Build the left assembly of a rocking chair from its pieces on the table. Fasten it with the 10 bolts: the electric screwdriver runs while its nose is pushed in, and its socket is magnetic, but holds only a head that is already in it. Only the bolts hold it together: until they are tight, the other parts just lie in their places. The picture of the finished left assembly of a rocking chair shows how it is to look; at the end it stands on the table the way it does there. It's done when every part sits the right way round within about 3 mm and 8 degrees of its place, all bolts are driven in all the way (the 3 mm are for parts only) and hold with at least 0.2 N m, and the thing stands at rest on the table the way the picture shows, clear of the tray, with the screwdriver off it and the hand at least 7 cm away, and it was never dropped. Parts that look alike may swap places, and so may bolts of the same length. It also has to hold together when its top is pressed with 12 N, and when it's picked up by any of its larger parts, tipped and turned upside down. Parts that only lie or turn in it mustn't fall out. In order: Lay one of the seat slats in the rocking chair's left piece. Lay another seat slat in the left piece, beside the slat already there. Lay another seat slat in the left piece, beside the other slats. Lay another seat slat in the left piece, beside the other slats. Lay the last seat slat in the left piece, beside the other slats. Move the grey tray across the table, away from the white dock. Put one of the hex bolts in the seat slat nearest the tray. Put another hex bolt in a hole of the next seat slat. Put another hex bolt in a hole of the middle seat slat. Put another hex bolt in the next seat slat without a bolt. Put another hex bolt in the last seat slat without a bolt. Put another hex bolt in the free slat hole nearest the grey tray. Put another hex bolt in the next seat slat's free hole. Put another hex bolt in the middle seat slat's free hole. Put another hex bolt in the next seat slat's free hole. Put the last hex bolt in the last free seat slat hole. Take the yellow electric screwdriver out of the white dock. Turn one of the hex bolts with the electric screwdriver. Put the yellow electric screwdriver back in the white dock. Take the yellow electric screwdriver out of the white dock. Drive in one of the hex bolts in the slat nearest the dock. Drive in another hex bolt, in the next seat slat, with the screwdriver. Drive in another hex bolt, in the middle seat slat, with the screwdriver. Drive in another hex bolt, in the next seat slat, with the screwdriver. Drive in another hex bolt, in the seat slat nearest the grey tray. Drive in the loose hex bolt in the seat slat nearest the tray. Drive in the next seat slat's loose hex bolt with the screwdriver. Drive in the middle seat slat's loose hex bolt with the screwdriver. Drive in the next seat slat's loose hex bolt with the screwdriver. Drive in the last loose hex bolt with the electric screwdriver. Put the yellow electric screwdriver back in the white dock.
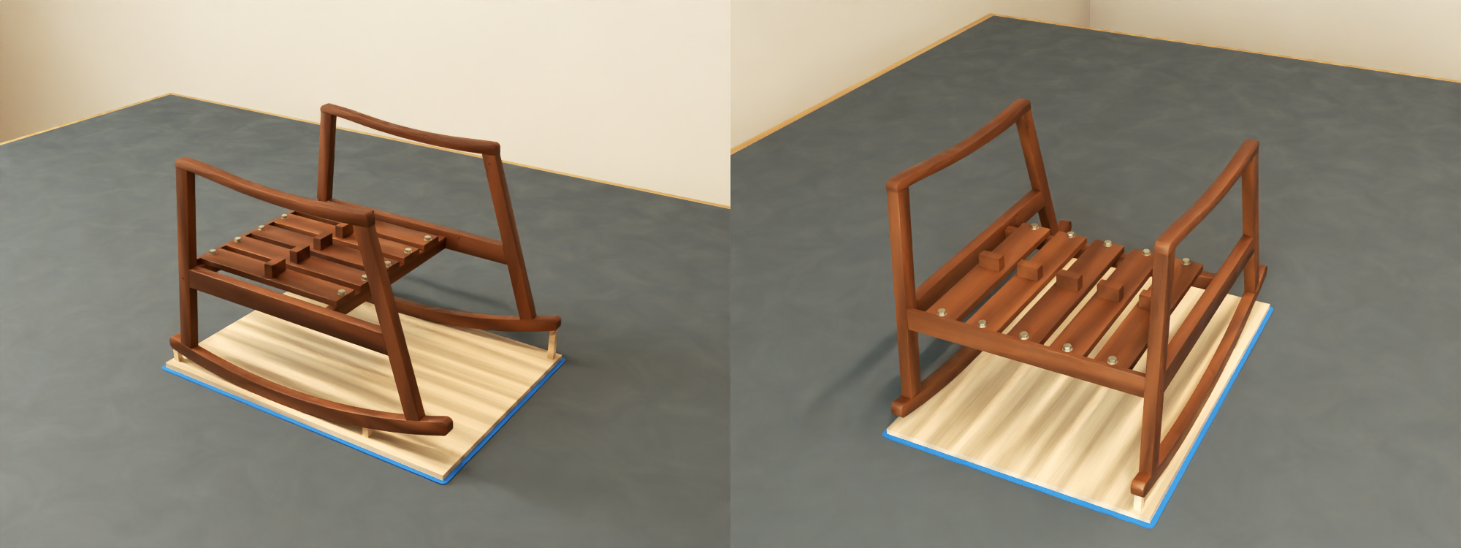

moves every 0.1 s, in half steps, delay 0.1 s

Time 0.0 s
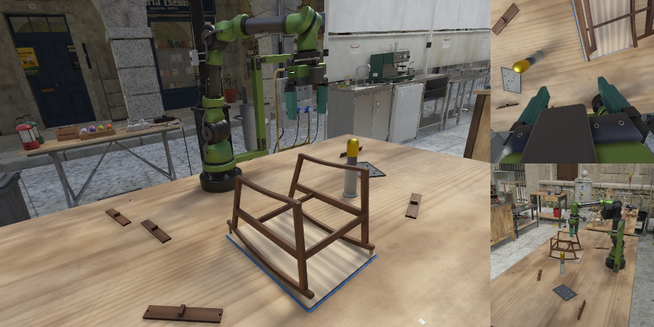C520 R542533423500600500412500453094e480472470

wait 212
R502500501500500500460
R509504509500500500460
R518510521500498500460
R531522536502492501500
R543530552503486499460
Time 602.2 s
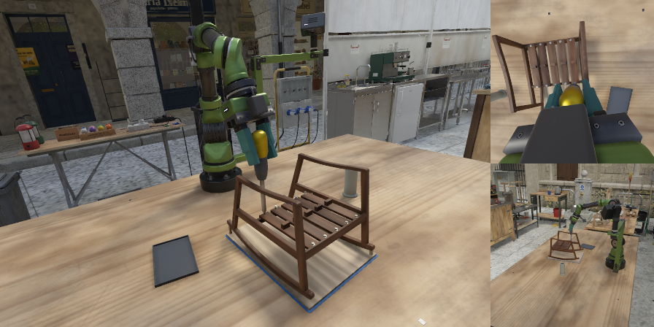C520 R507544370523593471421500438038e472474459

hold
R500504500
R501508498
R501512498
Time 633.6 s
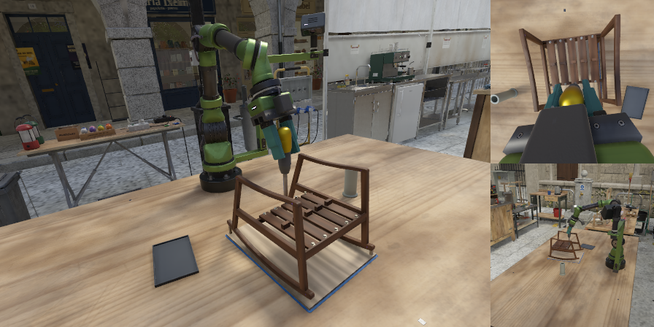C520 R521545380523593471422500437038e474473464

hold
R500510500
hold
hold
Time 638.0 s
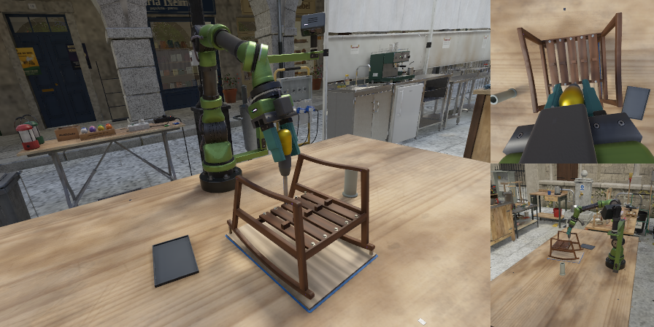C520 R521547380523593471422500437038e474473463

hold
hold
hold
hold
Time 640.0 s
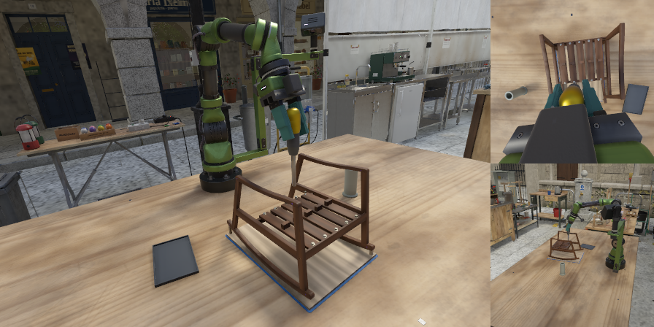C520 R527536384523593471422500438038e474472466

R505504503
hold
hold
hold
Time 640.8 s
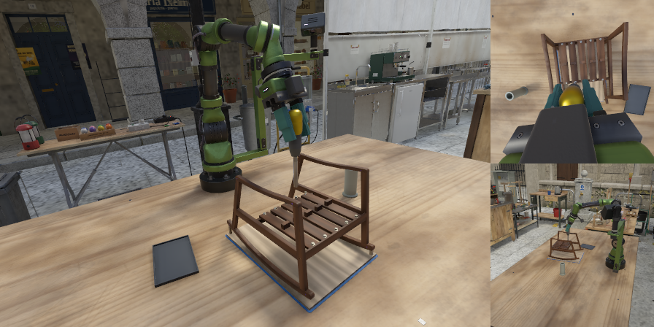C520 R528537384523593471422500437038e474472466

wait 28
R500502500
R500510500
R500518500
R500520500
R500518500
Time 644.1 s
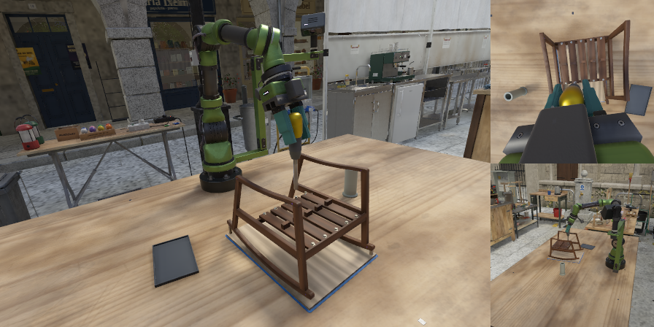C520 R528540384523593471422500438038e474472465

R500514500
R500510500
R500506500
R500506500
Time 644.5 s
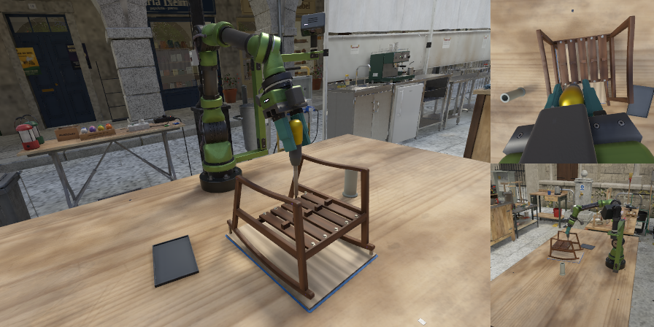C520 R528543384523593471422500437038e474473465

R500504500
R500502500
hold
R502498501
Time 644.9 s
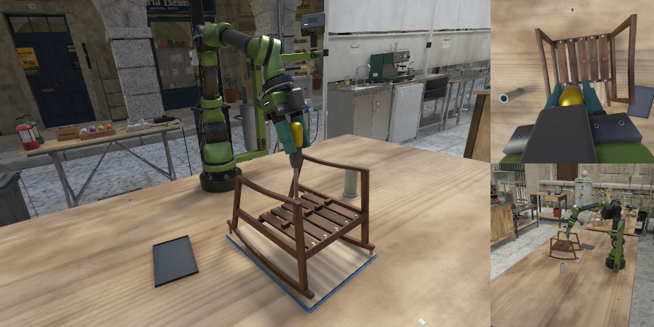C520 R528544384523593472422501438038e475473464

R501498503
hold
R499498502
hold
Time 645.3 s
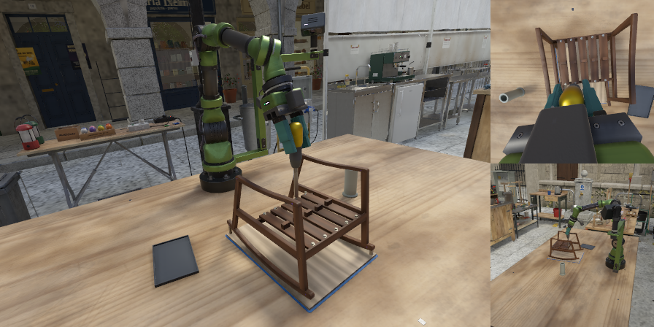C520 R528544385523593471422500437038e474473465

hold
hold
hold
hold
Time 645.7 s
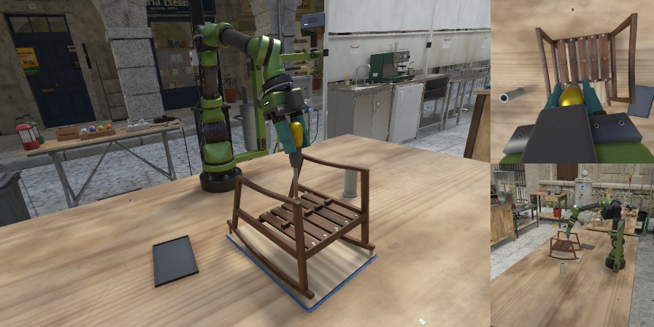C520 R528544385523593471422500437038e474473465

hold
hold
R501500498
hold
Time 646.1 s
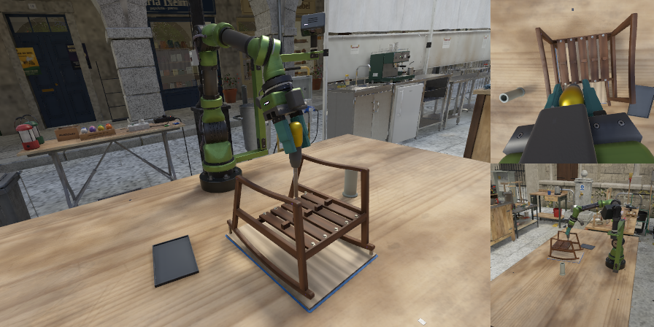C520 R528544385523593471422500437038e475473465

R500504500
R500506500
R499510502
R500512500
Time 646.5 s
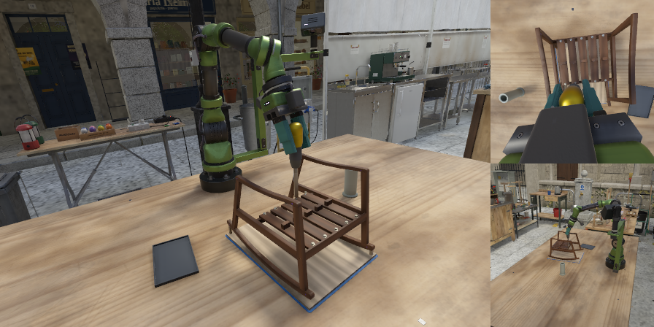C520 R528544385523593471422500437038e475473465

R500512500
hold
R500510500
hold
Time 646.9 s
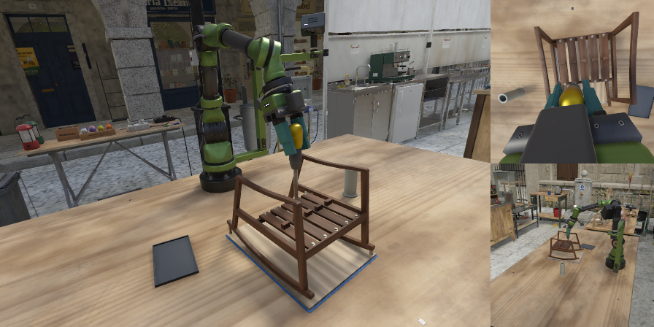C520 R528545385523593471422500437038e475473465

R500510500
hold
hold
hold
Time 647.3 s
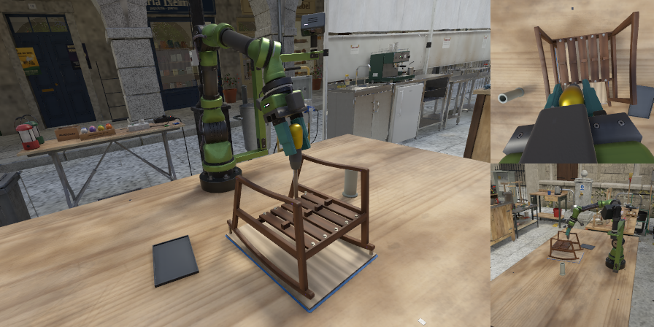C520 R528545385523593471422500437038e475473465

hold
R500510500
hold
hold
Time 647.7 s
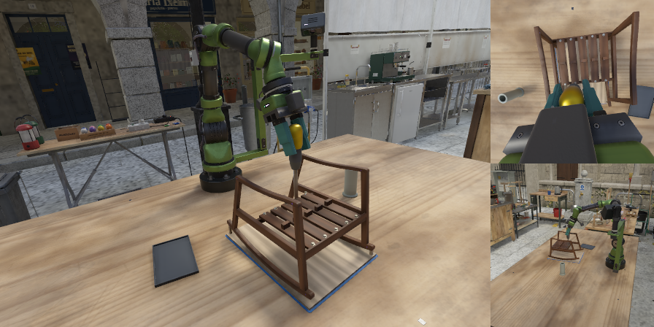C520 R528545385523593471422500437038e475473465

hold
R500510500
hold
hold
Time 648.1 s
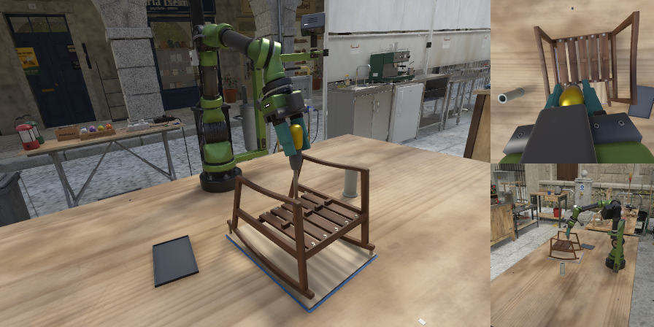C520 R528546385523593471422500437038e475473465

hold
R500510500
hold
hold
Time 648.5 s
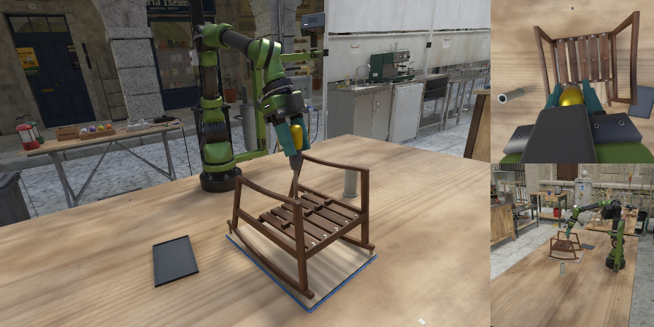C520 R528546385523593471422500437038e475473465

R498510499
hold
hold
hold
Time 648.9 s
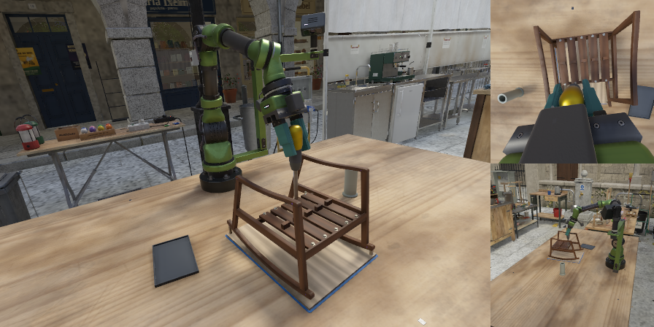C520 R528546385523593472422501437038e475473464

hold
R499510502
hold
hold
